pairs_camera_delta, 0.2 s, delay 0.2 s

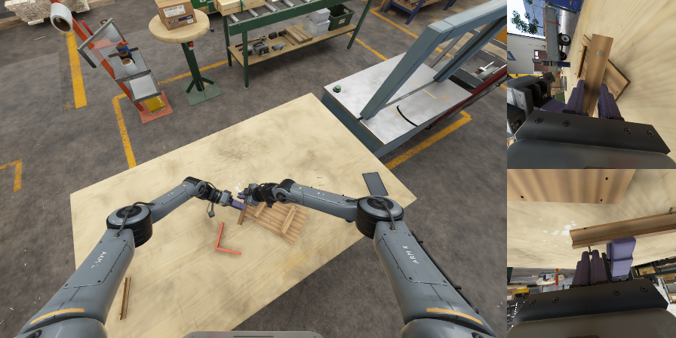R -64 135 852, -64 17 75, -26 87 -42, 6. L -58 191 850, 88 41 25, -39 29 87, 28. Base. Head 0 64. Camera 930, 0 -44 -90

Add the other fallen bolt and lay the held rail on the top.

R: position x=+2 y=+1 z=+2 rotation rx=+0.1 ry=+0.0 rz=+0.0 grip=-6 | L: position x=+0 y=+0 z=-1 rotation rx=+0.2 ry=+0.2 rz=-0.1 grip=-9 | base forward=+0 left=+0 turn_left=+0.0 | head pan=+0.1 tilt=+0.0
